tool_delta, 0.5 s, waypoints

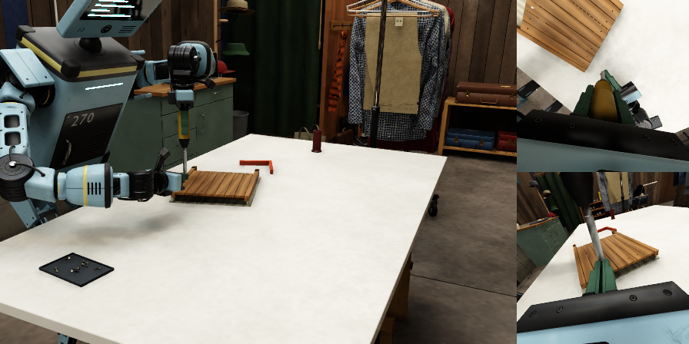R -222 458 1465, 42 16 89, 90 0 -43, 2. L -217 313 1475, 0 100 0, 24 0 -97, 34. Base. Camera 1328, 0 29 96, 100 -2 0

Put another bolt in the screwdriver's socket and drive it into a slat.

R502499500500501500498 L499500498500500500490 B500500500
